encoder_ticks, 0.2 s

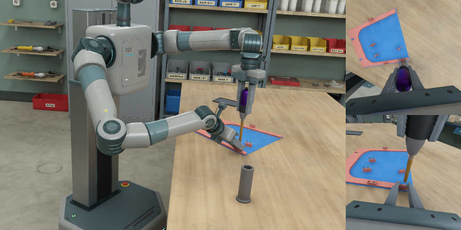R joints 55 33 -63 101 -104 49 -17, 653 12 28, 25 75 -61, 95 -32 0, 28. L joints 99 14 -90 80 -82 94 -41, 658 18 184, 1 1 -100, 95 -31 0, 34. Torso joints 594. Base. Camera 1167 -1331 632, -50 80 -33, 84 54 6
2671,2425,1328,3194,864,2609,1850,28,3177,2209,1027,2964,1111,3119,1577,34,594,0,0,2048

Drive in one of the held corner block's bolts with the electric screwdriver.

2670,2424,1327,3192,862,2609,1850,0,3171,2200,1024,2953,1106,3114,1574,0,594,0,0,2048
